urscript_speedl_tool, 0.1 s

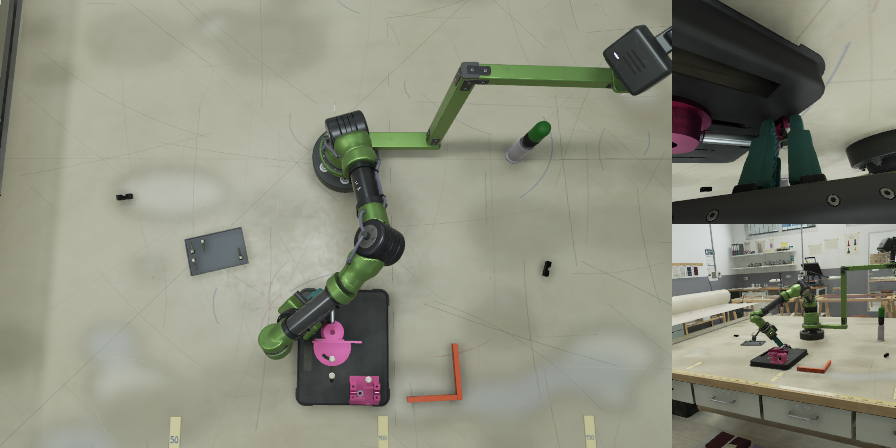R -30 1315 59, 40 80 45, -70 -5 71, 14. Camera 1364, 1 98 18, 100 -1 0

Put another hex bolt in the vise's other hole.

speedl(in_tool([0.000, 0.000, 0.000, 0.00, 0.00, 0.00]), a=5)
rq_move(177)
